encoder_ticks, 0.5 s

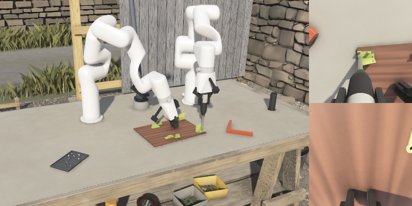R joints 28 17 21 138 35 13 104, 370 32 36, 0 35 -94, -100 0 0, 16. L joints 35 -3 -11 129 0 54 25, 457 153 178, 0 0 -100, 0 -100 0, 34. Camera 1772 -748 765, -84 40 -36, 43 91 1
2366,2242,2283,3618,2447,2200,3228,16,2443,2012,1926,3518,2042,2662,2327,34

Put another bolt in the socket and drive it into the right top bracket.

2364,2251,2287,3619,2452,2192,3221,16,2443,2013,1926,3528,2042,2651,2327,20
